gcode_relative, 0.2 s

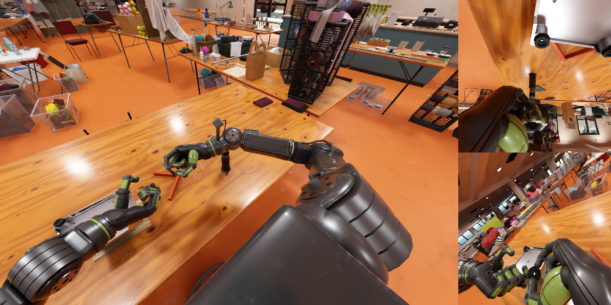R 398 -94 244, -34 90 -26, 94 35 0, 10, tips 17 29 107, 18 64 107, 6 45 63, -10 43 56, -22 42 51. L 417 -32 256, 68 -70 21, 23 48 85, 21, tips 17 -22 107, 17 -72 108, 7 -44 74, -10 -41 66, -21 -39 59. Base. Head -40 46. Camera 83 -53 620, 52 -45 -73, -65 -76 0

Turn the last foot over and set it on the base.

T1 G91 G1 X-0.1 Y0.5 Z-0.4 A0.0 B0.0 C0.0 S0.0
T2 G91 G1 X-10.4 Y-10.3 Z-3.3 A3.2 B-6.5 C-4.0 S21.6
